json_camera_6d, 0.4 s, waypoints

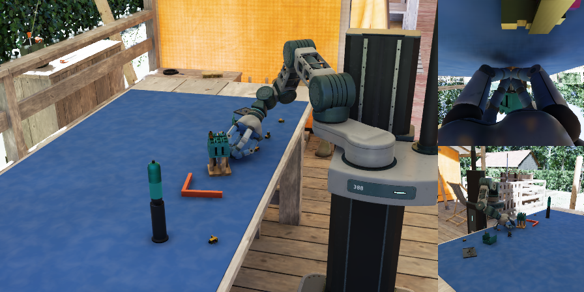R 55 26 1922, -48 80 -36, 29 -24 -92, 8, tips 0 -13 158, 13 0 157, 0 13 158, -14 0 158. Base. Camera 823, -3 -92 -40
{"arm": {"position": [0.055, 0.026, 1.922], "rotation": [0.826, 0.552, 0.116, 0.293, -0.244, -0.924], "gripper": 0.008, "thumb": [0.000, -0.013, 0.158], "index": [0.013, 0.000, 0.157], "middle": [0.000, 0.013, 0.158], "ring": [-0.014, 0.000, 0.158]}, "base": [0.000, 0.000, 0.000]}

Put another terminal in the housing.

{"arm": {"position": [0.055, 0.032, 1.925], "rotation": [0.825, 0.553, 0.116, 0.291, -0.241, -0.926], "gripper": 0.008, "thumb": [0.000, -0.014, 0.157], "index": [0.013, 0.000, 0.157], "middle": [0.000, 0.013, 0.157], "ring": [-0.013, 0.000, 0.157]}, "base": [0.000, 0.000, 0.000]}
